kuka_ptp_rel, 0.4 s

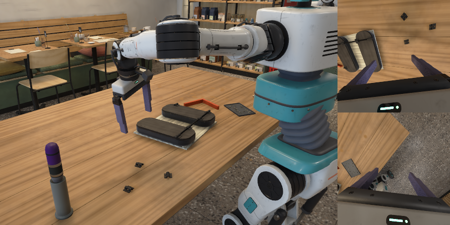R joints 88 106 -66 118 102 -109 -122, 262 -493 283, 0 0 -100, -70 -72 0, 112. L joints 61 107 -72 113 103 -69 29, 320 481 154, 14 -17 -98, -39 90 -21, 128. Torso joints 365. Base. Camera -483 880 565, 76 -51 -40, -55 -83 0

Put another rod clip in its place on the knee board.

R: PTP_REL {A1 0.08, A2 -0.17, A3 0.36, A4 -0.15, A5 0.15, A6 -0.42, A7 0.08}
L: PTP_REL {A1 17.27, A2 0.49, A3 -17.59, A4 -0.08, A5 -7.76, A6 -4.11, A7 3.64}
SET_torso({t1 -2.1})
